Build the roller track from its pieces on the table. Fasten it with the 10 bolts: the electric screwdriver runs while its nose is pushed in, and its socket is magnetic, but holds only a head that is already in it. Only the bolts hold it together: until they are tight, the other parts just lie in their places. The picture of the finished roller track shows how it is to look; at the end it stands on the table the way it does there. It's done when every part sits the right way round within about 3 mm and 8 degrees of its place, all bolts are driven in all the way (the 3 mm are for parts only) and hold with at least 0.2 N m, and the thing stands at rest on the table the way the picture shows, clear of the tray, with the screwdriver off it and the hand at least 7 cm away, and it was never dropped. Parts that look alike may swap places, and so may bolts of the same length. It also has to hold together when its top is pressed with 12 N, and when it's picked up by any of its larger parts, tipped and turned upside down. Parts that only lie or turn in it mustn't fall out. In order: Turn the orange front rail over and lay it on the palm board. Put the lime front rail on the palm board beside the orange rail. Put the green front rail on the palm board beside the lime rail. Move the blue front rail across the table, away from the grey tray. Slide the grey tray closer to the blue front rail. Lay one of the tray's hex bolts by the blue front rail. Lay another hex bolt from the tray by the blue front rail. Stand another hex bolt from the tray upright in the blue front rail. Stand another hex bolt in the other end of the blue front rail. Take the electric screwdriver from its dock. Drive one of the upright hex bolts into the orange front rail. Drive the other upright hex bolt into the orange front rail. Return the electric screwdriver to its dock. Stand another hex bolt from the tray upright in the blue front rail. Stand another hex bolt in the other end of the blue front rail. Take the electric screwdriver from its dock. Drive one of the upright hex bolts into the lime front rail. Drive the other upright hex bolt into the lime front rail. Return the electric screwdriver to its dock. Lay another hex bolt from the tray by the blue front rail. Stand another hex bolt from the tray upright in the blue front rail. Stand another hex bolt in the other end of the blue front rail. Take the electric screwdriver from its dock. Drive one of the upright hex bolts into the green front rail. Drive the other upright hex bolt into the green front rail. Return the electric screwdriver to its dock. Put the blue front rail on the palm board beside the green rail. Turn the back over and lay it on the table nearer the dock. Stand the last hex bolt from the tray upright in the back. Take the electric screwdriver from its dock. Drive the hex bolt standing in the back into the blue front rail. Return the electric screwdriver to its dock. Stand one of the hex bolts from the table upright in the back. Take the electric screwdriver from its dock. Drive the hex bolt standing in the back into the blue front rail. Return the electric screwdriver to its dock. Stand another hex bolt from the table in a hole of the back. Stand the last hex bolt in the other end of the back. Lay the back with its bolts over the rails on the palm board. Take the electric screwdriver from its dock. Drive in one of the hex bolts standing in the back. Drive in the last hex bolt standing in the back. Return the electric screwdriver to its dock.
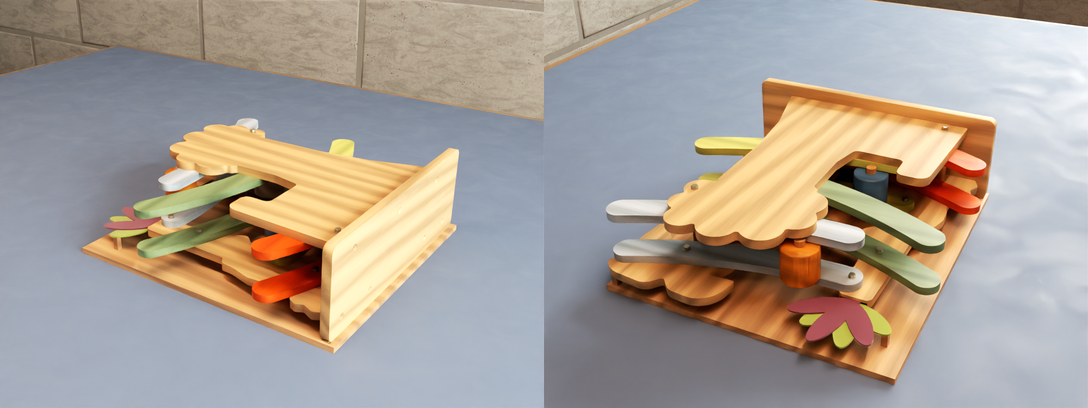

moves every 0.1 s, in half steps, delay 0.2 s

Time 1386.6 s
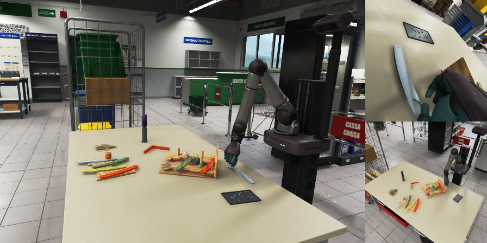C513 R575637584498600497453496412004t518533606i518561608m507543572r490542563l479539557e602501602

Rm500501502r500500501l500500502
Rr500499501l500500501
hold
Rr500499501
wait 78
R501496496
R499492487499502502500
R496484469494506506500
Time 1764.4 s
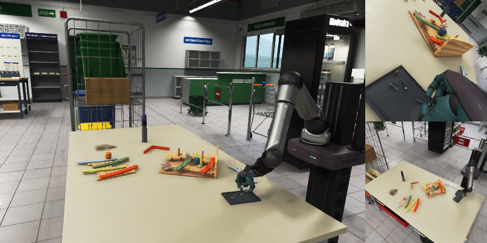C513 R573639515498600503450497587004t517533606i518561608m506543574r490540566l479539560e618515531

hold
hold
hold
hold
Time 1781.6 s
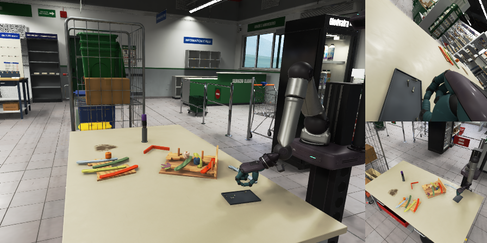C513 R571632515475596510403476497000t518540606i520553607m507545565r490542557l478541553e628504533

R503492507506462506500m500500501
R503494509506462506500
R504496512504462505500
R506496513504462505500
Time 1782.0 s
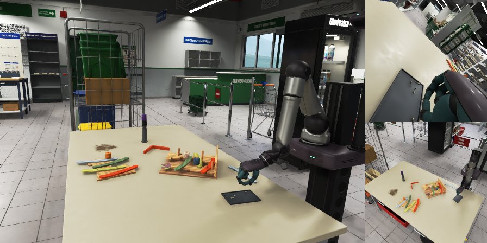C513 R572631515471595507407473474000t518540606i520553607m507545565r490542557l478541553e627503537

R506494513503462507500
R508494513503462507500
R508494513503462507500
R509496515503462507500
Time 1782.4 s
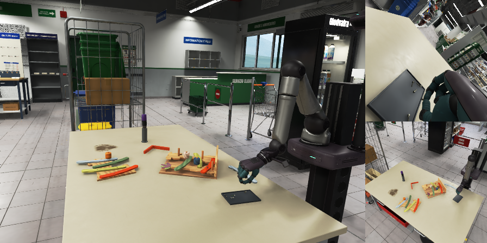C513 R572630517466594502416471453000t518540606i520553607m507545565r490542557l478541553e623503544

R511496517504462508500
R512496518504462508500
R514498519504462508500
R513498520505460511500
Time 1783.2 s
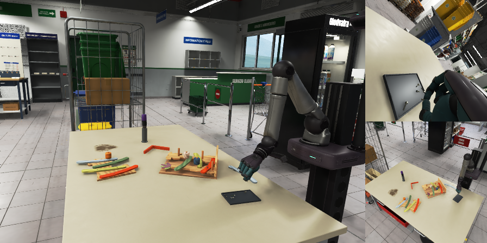C513 R576629522458590491450469419000t518540606i520553607m507545565r490542557l478541553e618503557

R518502527508458513500
R520502525508458513500
R520502525507458514500
R517502528509458515500
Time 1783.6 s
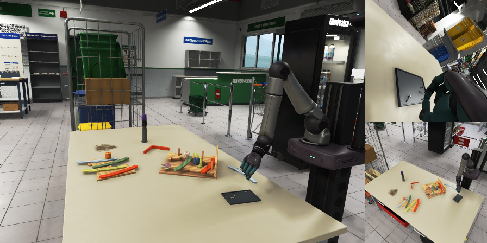C513 R579629526455588484474470408000t518540606i520553607m507545565r490542557l478541553e616504562

R519502529508458517500
R521504530510458518500
R522504531510458518500
R522506531510458518500
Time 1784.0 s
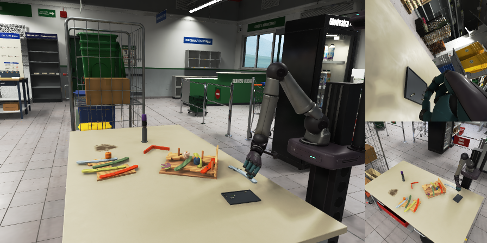C513 R582630530451584477501474403000t518540606i520553607m507545565r490542557l478541553e614505566

R522506531511460519500
R522508531511460519500
R524508533512462522500
R524508533512462522500
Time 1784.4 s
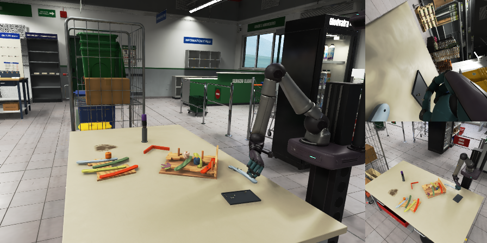C513 R585631535448580470527482405000t518540606i520553607m507545565r490542557l478541553e613506568

R524508533512462522500
R521508533512464522500t501502500
R521514530510468521500
R520520528508474517500
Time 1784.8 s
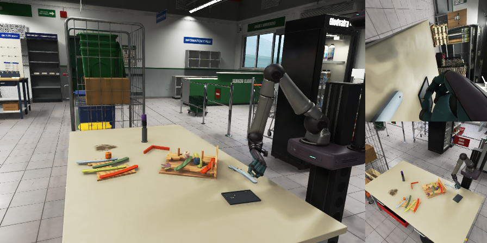C513 R589632541445575463549494413000t518540606i520553607m507545565r490542557l478541553e613507569

R519524522507482512500
R513524516
R511520509503496502500
R505516503
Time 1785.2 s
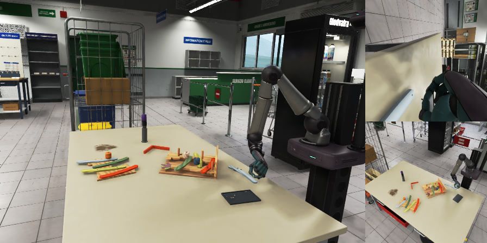C513 R592636544444572459560502420000t518541606i520553608m507545565r490542557l478541553e610510570

hold
hold
R502500501
hold
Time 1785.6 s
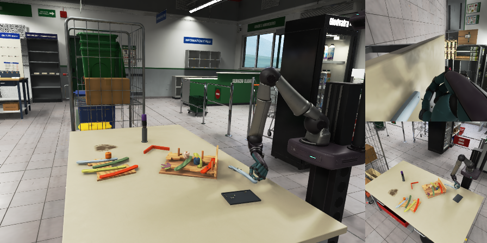C513 R592638545444572460561502420000t518541606i520553608m507545565r490542557l478541553e608511570

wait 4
R502498501499500502500
hold
R502500501
R502500501497500505500
R502502504493500510500
R502502504487500516500
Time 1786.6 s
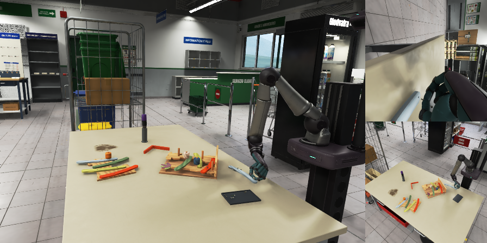C513 R592638545444572459561503420000t518541606i520553608m507545565r490542557l478541553e608512571

R504502505485500519500
R507502504484500521500
R508502503483500522500
R508502503483500522500
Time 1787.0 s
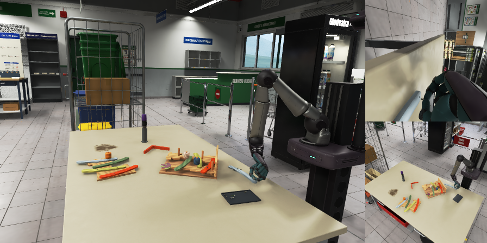C513 R592638545437564455560503420000t518541606i520553608m507545565r490542557l478541553e605516576

R505502503484500521500
R503502502487500516500
R504502501491500511500
hold
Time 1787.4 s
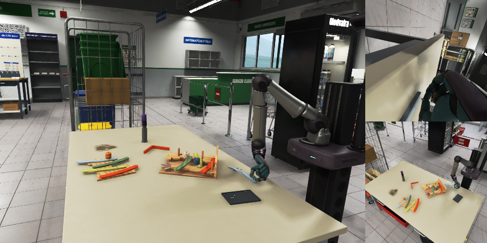C513 R593638546430551449560503420000t518541606i520553608m507545565r490542557l478541553e602522583

hold
hold
hold
hold
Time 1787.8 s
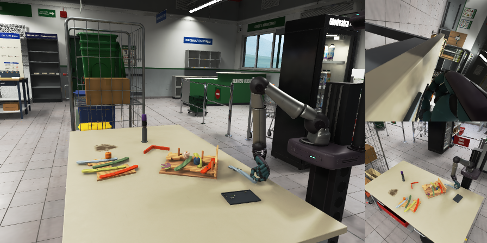C513 R593638545429547448560502420000t518541606i520553608m507545565r490542557l478541553e601524584

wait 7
R500498500500498500500
hold
R500500500
R500502500
hold
hold
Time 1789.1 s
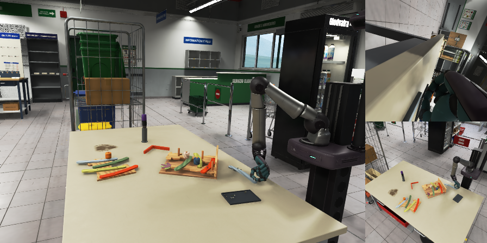C513 R593638545429547447561502421000t518541606i520553608m507545565r490542557l478541553e601524584

hold
R501500498
R501500498499500502500
R501500498497500505500
R500500500492500509500
R502500501491500511500
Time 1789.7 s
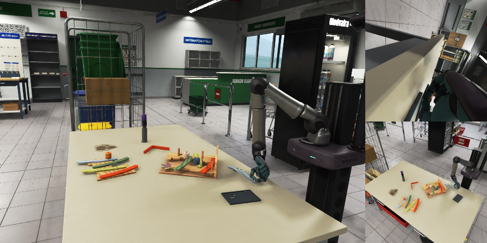C513 R593638545429546447561502421000t518541606i520553608m507545565r490542557l478541553e600524584

R502500501490500512500
R503500502491500513500
R504500501493500510500
R506500499496500507500
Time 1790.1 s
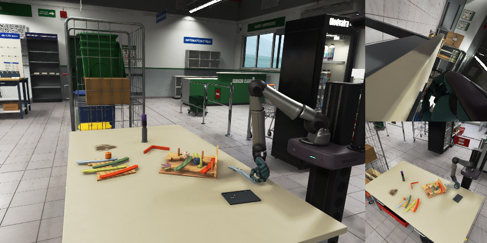C513 R593638545426538445560502420000t519541606i520553608m507545565r490542557l478541553e599529588

hold
R504500501
hold
hold
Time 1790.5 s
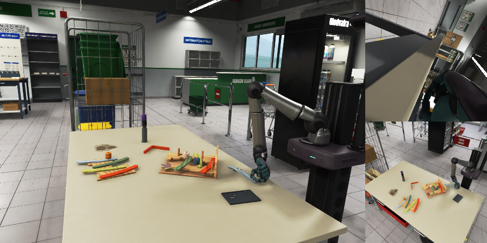C513 R593638545425535444560502420000t519541606i520553608m507545565r490542557l478541553e598530589

hold
hold
hold
hold
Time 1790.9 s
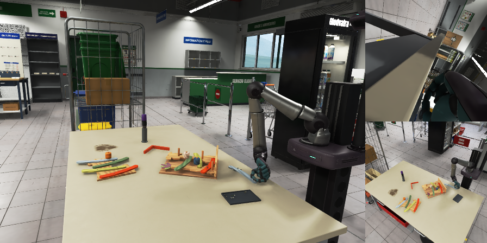C513 R593638545425535444560502420000t519541606i520553608m507545565r490542557l478541553e598530589

hold
hold
hold
hold
hold
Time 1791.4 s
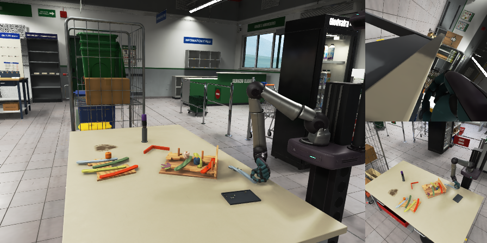C513 R593638545425535444560502420000t519541606i520553608m507545565r490542557l478541553e598530589

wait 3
R503498499501500498500
R502498501503500495500
R500494500508500488500
R499490502512500486500
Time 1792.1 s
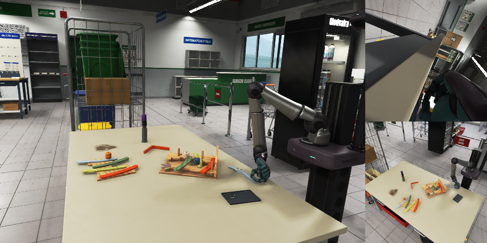C513 R593638545425536444560502420000t519541606i520553608m507545565r490542557l478541553e599530589

R499490502512500486500
R501492503509500489500t500502499
R501496503
R501496503502500497500
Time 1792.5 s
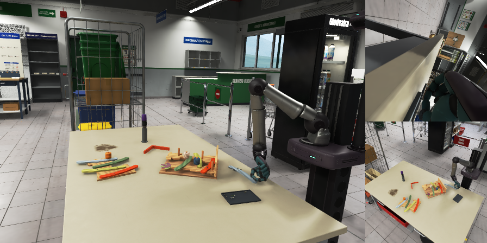C513 R593637545428544446561502421000t519541606i520553608m507545565r490542557l478541553e601524584

hold
hold
hold
hold
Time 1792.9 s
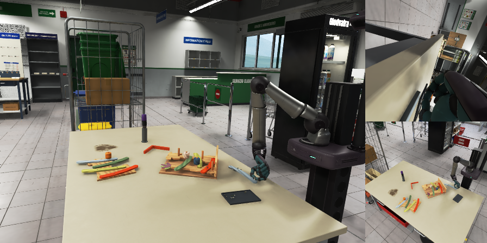C513 R593637546429547447561502421000t519541606i520553608m507545565r490542557l478541553e602523584

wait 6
R503504499
R504508498501502498500
R503510499
R501506498
R501504498
hold
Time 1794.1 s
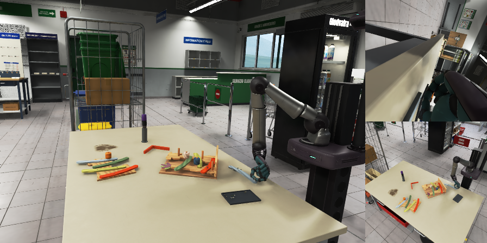C513 R593638545429548448560502420000t519541606i520553608m507545565r490542557l478541553e601524584

hold
R500500500
R501500498499500502500
R501502498498500503500
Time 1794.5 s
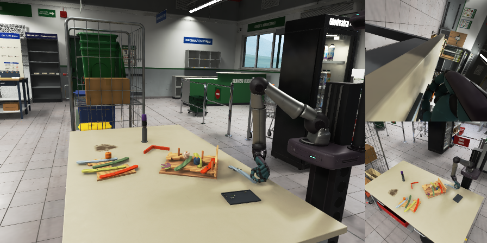C513 R593639545429548448560502420000t518541606i520553608m507545565r490542557l478541553e601524584

R501502498495500508500
R502502501491500511500
R504500501490500512500
R504500501490500512500
